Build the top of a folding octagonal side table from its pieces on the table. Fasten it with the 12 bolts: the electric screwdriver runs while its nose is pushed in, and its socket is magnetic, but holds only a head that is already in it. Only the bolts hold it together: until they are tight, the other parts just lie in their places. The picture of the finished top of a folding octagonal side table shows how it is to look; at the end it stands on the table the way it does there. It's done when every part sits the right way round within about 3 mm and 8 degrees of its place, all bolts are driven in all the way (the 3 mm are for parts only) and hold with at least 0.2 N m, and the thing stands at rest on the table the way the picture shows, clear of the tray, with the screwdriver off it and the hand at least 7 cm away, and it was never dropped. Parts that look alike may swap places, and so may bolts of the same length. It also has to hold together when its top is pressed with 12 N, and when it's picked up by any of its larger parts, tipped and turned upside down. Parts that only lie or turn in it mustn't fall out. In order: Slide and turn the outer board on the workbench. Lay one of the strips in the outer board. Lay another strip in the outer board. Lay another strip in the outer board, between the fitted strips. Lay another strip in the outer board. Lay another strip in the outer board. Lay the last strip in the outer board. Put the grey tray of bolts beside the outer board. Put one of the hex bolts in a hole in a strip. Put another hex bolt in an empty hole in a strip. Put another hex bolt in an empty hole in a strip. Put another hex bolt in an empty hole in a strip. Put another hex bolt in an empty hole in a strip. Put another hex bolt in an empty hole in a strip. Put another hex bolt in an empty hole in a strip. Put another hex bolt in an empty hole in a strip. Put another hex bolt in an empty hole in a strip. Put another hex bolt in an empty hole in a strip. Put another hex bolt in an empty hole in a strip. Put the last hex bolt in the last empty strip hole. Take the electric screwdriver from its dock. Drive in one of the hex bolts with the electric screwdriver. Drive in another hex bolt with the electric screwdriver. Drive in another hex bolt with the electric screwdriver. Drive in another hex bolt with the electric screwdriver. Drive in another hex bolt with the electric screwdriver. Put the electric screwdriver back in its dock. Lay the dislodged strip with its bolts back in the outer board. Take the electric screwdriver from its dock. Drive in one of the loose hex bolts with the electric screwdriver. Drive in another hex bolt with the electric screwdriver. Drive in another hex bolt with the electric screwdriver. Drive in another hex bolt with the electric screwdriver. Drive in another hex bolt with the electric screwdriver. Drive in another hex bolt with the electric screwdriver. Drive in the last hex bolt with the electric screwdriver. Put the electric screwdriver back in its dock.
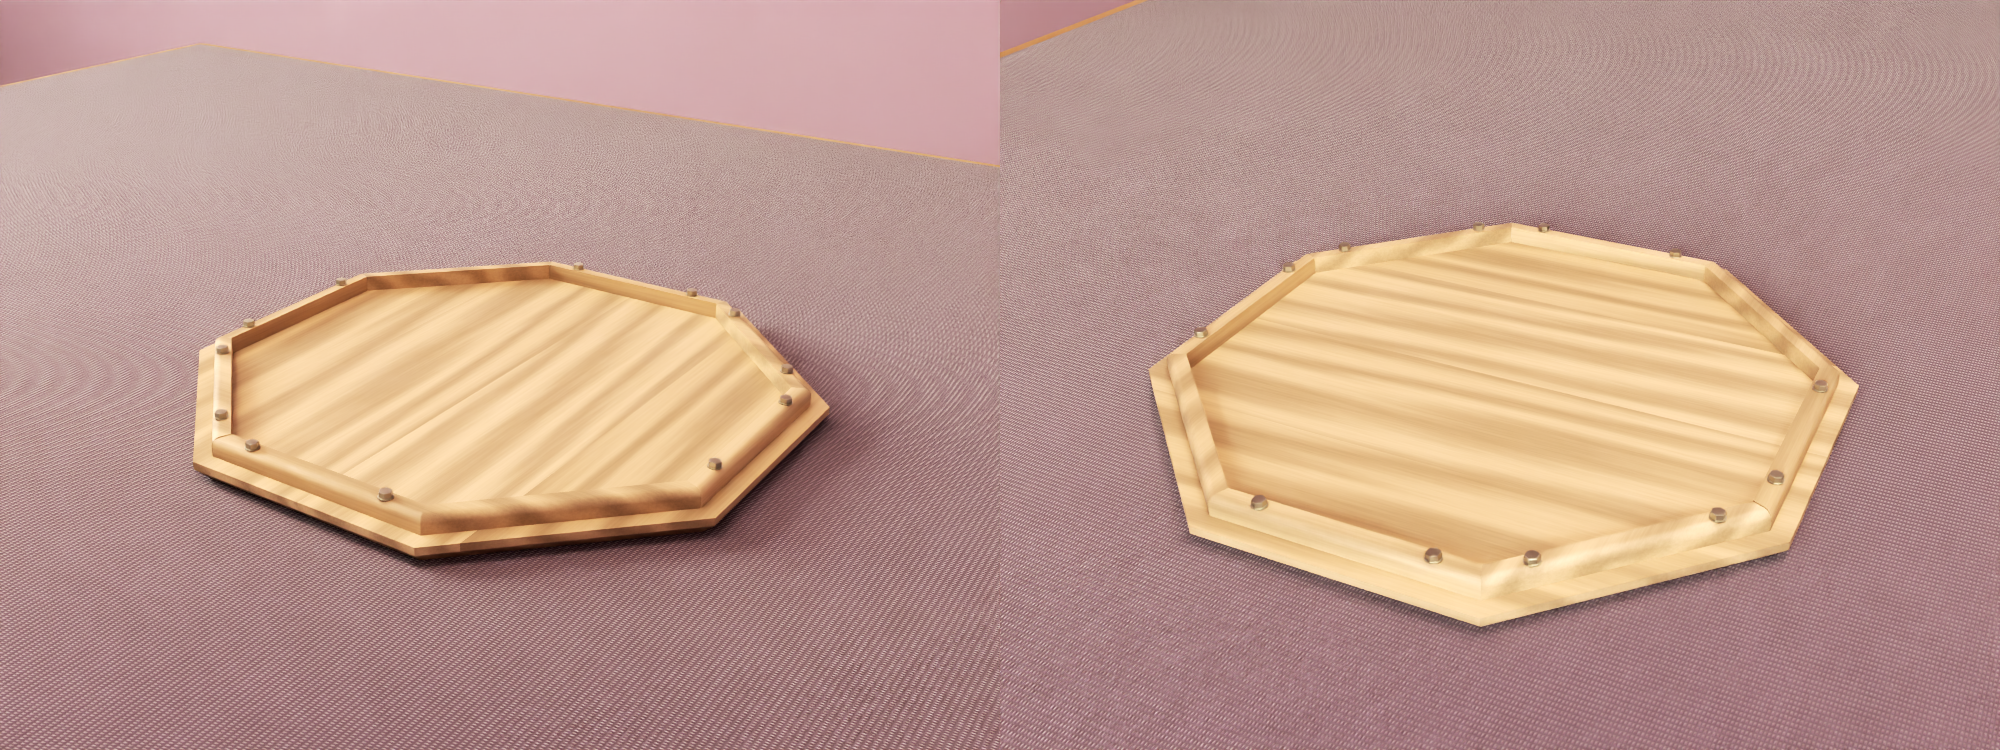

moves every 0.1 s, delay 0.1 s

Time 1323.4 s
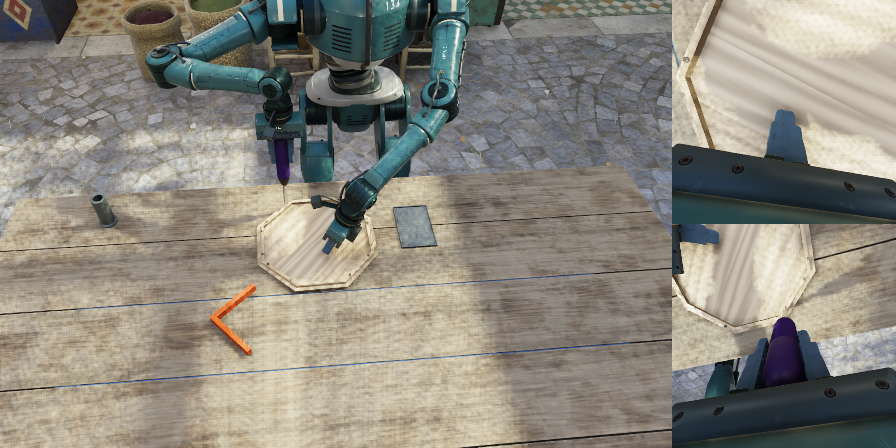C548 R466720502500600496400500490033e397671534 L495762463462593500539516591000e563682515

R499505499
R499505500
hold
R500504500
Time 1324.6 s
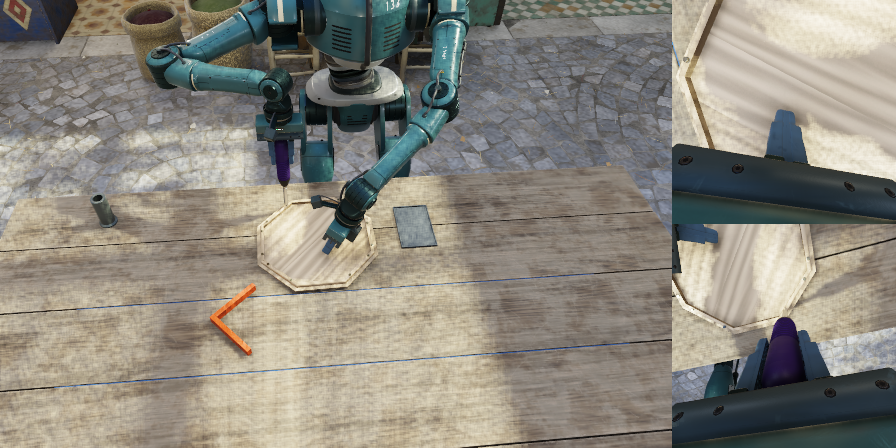C548 R466721502500600495401500490033e397672534 L495762463462593500539516591000e563682515

hold
hold
hold
hold
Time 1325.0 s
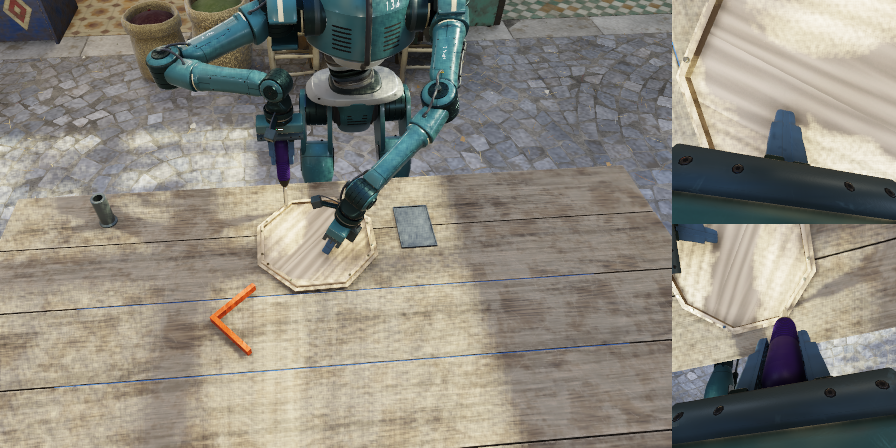C548 R466721502500600495401500490033e397672534 L495762463462593500539516591000e563682515

hold
hold
hold
hold
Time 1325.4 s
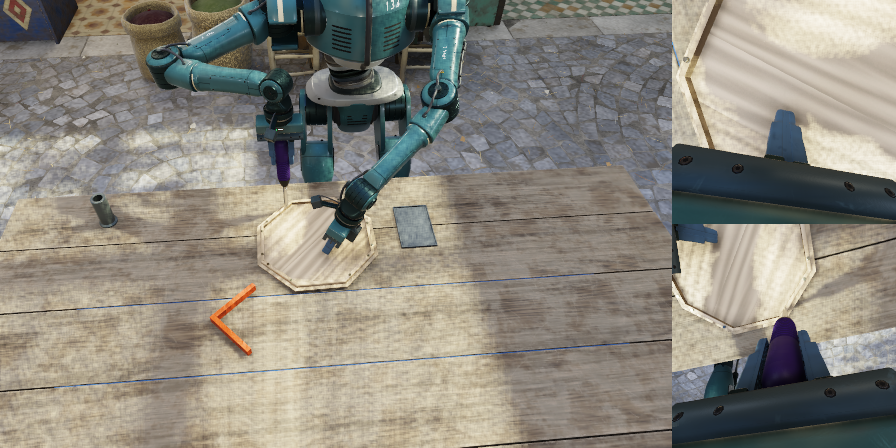C548 R466721502500600495401500490033e397672534 L495762463462593500539516591000e563682515

hold
hold
hold
hold
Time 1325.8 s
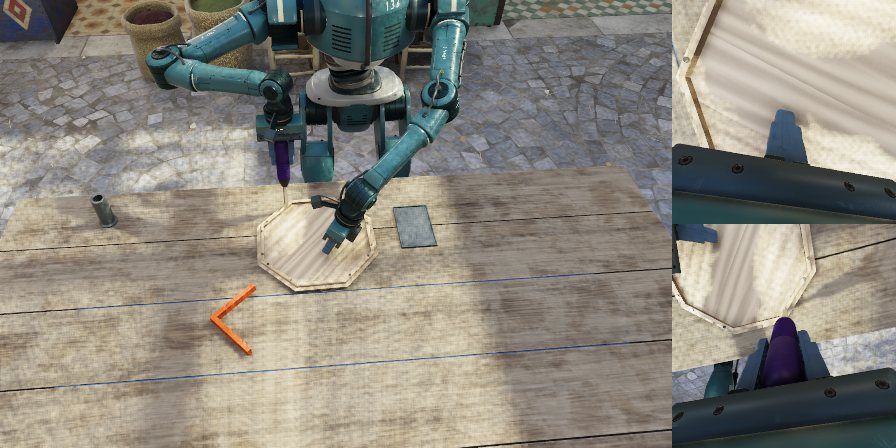C548 R466721502500600495401500490033e397672534 L495762463462593500539516591000e563682515

hold
R499503499
R499504499
hold
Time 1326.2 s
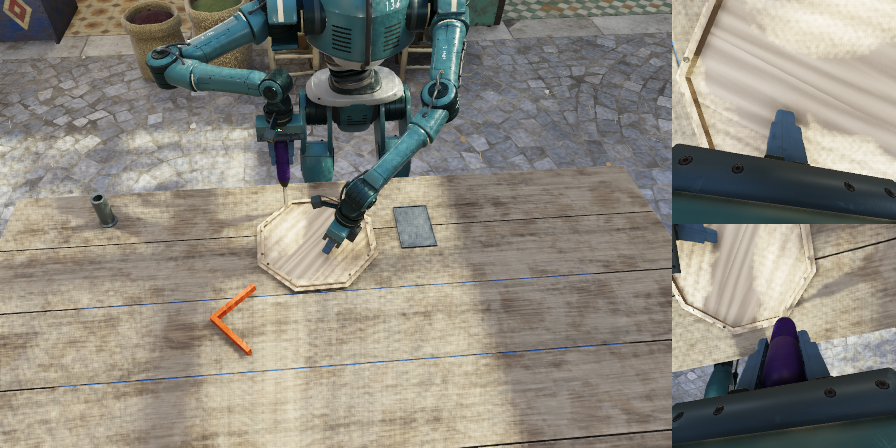C548 R466721502500600495401500490033e397672535 L495762463462593500539516591000e563682515

R500504499
R500504499
R500505500
hold
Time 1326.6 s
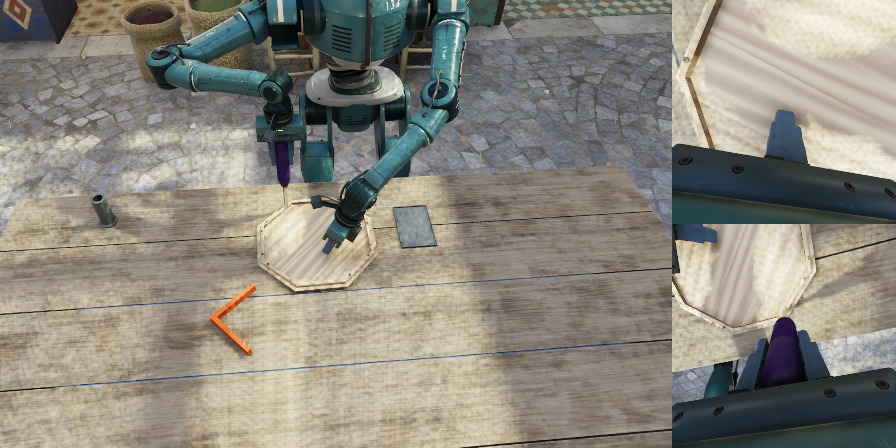C548 R466721502500600495401500490033e397672534 L495762463462593500539516591000e563682515

R499504499
R499504499
hold
R500505499
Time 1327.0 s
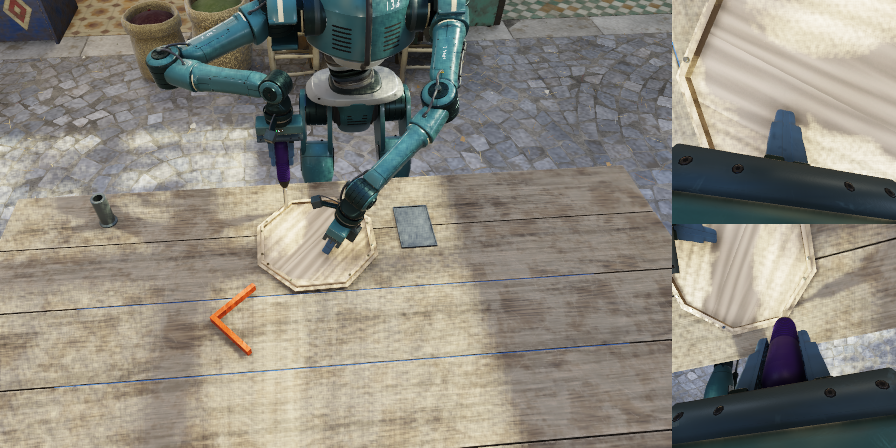C548 R466722502500600495401500490033e397672535 L495762463462593499539516591000e563682515

hold
hold
hold
hold
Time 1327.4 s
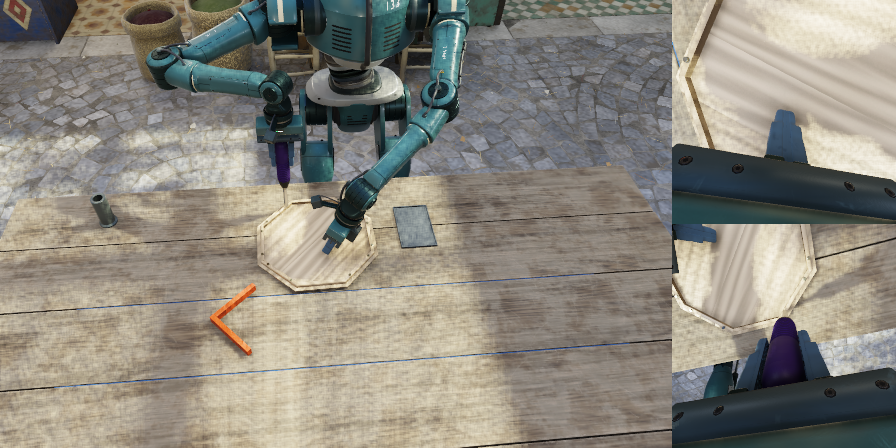C548 R466722502500600495401500490033e397672535 L495762463462593499539516591000e563682515

R499505499
hold
hold
hold
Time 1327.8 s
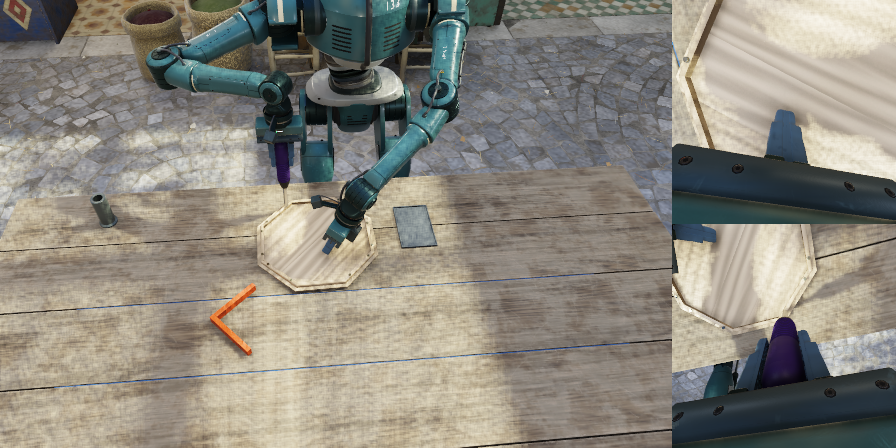C548 R466722502500600495401500490033e397672535 L495762463462593499539516591000e563683515

hold
R500505499
hold
R500505499
